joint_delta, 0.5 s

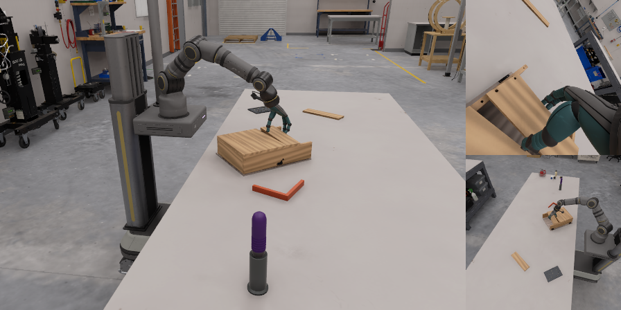R joints 41 44 25 77 1 44 -60, 564 -173 98, -12 -20 -97, 83 52 -21, 65, tips 13 0 105, 18 78 106, 3 78 105. Torso joints 487. Base. Camera 652 -1613 607, -17 90 -40, 98 18 -1

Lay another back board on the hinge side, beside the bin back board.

R505494501511501495498500t500500500i500499500m500500500 B500500500
